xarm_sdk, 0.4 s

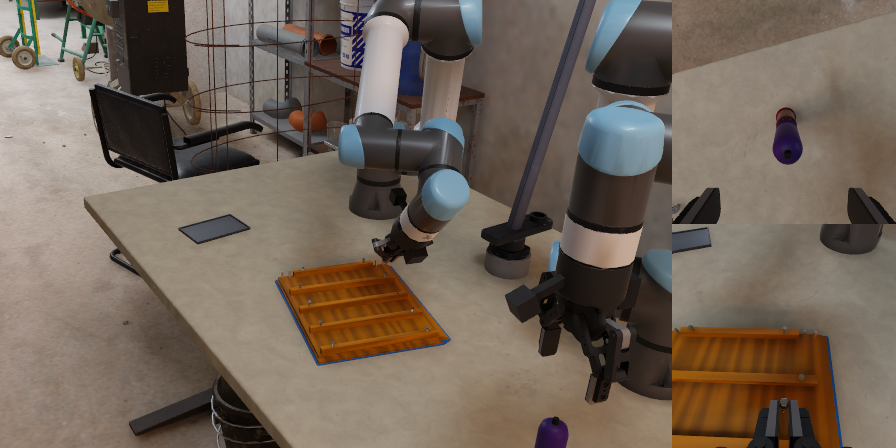R 326 -19 874, -14 -65 -75, -97 22 -1, 6. L 543 581 1056, 1 0 -100, -26 -97 0, 85. Camera 1157 989 1547, -51 -75 -43, -83 55 4
right.set_servo_cartesian([325.8, -18.9, 874.0, -179.4, -41.5, -103.3])
right.set_gripper_position(60)
left.set_servo_cartesian([542.9, 580.6, 1056.4, -179.8, -0.3, -14.9])
left.set_gripper_position(850)

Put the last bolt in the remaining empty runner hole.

right.set_servo_cartesian([316.7, 14.2, 856.5, -180.1, -47.5, -104.7])
right.set_gripper_position(3)
left.set_servo_cartesian([543.0, 580.6, 1056.4, -180.1, -0.1, -14.9])
